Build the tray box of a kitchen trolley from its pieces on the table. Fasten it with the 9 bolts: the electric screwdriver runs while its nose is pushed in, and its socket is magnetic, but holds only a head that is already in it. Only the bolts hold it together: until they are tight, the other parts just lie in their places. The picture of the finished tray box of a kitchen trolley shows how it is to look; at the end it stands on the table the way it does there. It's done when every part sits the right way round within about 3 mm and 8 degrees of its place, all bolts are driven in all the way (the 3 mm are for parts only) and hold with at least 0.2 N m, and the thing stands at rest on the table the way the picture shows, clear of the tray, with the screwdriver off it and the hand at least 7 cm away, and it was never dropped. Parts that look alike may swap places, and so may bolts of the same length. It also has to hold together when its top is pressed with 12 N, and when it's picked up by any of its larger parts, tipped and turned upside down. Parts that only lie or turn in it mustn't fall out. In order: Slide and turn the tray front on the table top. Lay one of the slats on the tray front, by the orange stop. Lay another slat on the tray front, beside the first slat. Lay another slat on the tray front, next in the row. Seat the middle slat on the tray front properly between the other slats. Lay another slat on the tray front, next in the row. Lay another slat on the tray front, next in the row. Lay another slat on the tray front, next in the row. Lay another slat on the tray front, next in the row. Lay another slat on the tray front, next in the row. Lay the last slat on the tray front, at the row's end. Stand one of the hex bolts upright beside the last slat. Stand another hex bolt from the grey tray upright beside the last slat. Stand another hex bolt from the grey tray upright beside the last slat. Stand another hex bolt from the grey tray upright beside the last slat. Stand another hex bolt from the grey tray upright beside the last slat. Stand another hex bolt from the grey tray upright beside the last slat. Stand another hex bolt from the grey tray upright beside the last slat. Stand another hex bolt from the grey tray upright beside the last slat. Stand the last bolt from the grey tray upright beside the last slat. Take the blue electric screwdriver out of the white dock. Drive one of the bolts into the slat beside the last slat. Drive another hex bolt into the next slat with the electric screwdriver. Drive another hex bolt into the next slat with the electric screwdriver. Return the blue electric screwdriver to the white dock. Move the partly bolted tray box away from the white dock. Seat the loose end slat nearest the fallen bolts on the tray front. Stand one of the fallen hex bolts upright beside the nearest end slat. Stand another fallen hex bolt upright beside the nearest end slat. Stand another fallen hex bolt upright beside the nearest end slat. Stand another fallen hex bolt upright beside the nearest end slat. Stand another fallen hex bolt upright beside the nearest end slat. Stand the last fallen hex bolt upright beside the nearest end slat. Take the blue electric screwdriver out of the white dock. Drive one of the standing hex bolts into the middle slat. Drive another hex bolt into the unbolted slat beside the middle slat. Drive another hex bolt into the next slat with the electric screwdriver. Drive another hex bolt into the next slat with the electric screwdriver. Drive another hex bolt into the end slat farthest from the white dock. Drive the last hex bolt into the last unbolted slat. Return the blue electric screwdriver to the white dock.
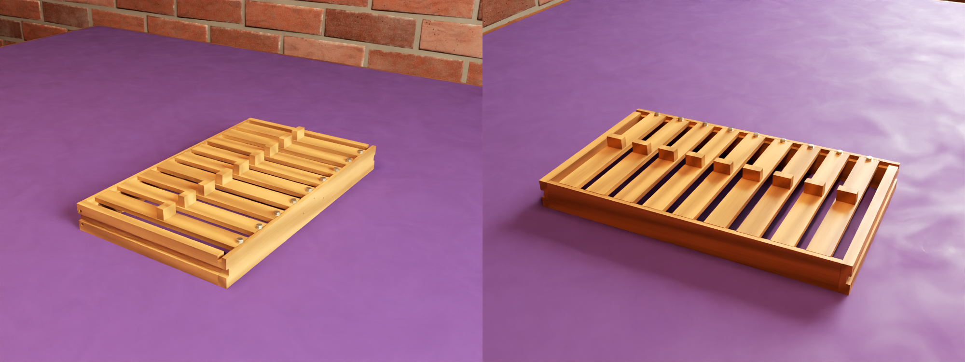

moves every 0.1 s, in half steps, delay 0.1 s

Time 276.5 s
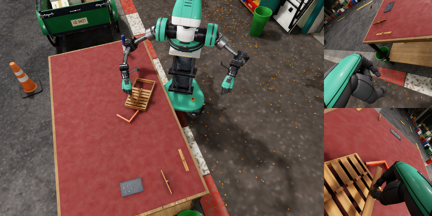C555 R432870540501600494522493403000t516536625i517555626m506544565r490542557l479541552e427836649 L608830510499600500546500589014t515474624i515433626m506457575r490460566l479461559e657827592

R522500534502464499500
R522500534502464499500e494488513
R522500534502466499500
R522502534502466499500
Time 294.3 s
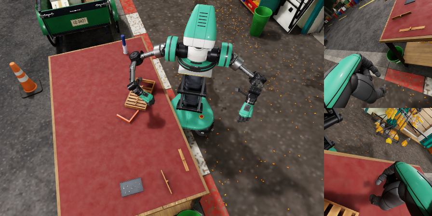C555 R473867509507600497595492470015t515526625i515567625m506543574r490540566l479539559e443831600 L628830449499600500545500589014t515474624i515433626m506457575r490460566l479461559e676827534

B544525500
B544526500
B544526500
B544525500
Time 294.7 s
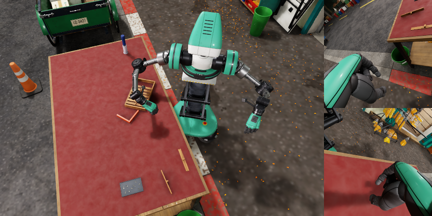C555 R481867488507600497595492470015t515526625i515567625m506543574r490540566l479539559e450831579 L635830428499600500545500589014t515474624i515433626m506457575r490460566l479461559e683827513

B543524501
B542524501
B541524500
B540523500
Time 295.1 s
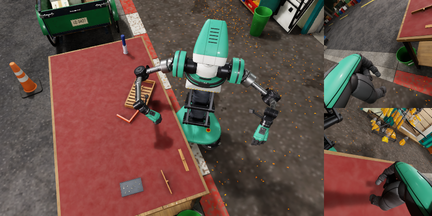C555 R487867468507600497595492470015t515526625i515567625m506543574r490540566l479539559e457831558 L642830408499600500545500589014t515474624i515433626m506457575r490460566l479461559e690827493

B538522500
B537521500
B535520500
B532519501
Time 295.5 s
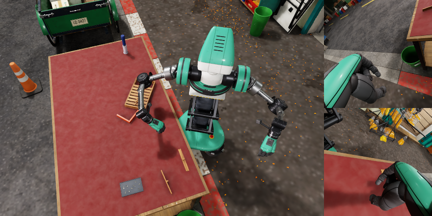C555 R493867450507600497595492470015t515526625i515567625m506543574r490540566l479539559e463831539 L648830390499600500545500589014t515474624i515433626m506457575r490460566l479461559e696827474

B530517501
B528516500
B526515500
B523513500
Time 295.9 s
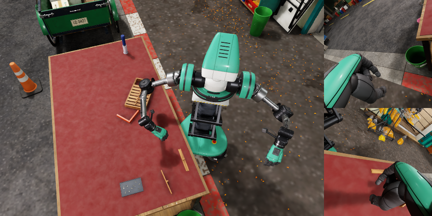C555 R498867436507600497595492470015t515526625i515567625m506543574r490540566l479539559e468831525 L653830376499600500545500589014t515474624i515433626m506457575r490460566l479461559e700827460

B520511500
B517510500
B514508500
B511506500
